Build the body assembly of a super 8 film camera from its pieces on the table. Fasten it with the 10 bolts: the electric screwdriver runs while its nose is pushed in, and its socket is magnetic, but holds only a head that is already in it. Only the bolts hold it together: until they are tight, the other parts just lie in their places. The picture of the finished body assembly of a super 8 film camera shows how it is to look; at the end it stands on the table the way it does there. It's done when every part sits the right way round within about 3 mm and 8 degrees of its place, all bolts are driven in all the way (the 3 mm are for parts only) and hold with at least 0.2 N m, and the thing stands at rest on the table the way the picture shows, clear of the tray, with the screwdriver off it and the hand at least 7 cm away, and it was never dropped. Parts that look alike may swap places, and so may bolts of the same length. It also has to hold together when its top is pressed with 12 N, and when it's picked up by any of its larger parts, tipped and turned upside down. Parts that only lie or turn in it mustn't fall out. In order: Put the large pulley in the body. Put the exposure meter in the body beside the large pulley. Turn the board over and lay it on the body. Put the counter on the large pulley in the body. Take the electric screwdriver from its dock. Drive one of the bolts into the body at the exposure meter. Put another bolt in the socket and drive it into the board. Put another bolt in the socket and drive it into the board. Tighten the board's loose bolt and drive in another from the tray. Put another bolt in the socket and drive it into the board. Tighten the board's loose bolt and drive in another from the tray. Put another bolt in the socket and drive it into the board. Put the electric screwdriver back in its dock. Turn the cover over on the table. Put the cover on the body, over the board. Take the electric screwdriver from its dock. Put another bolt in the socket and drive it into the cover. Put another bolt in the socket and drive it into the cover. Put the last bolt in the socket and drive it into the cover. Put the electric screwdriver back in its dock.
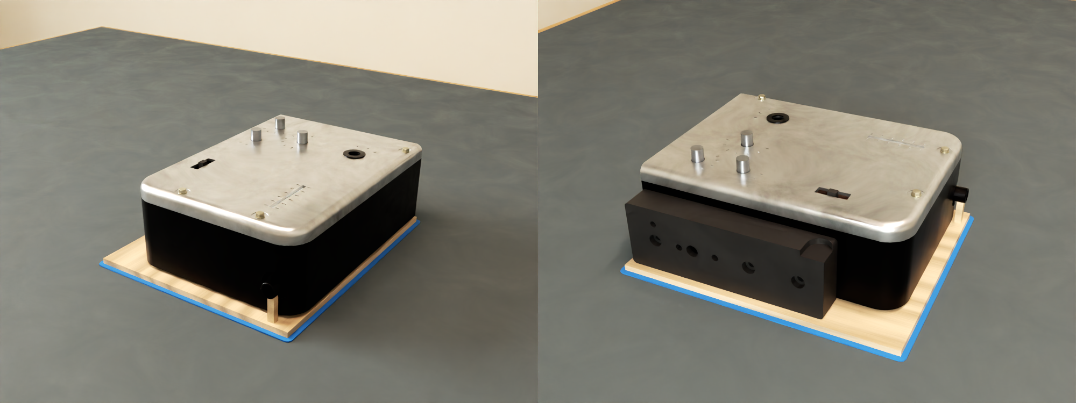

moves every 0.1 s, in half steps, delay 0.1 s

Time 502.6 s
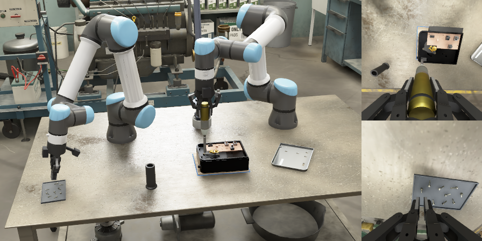C525 R362749651480598493535500407008 L520691670500600499599500515037

hold
hold
hold
hold
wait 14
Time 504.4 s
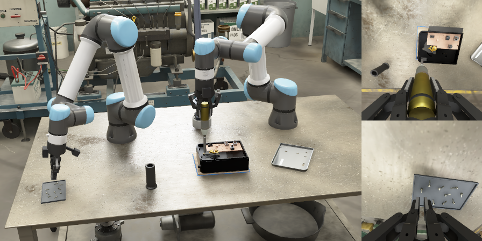C525 R362749651480598493535500407008 L520691670500600499599500515037

hold
hold
hold
hold
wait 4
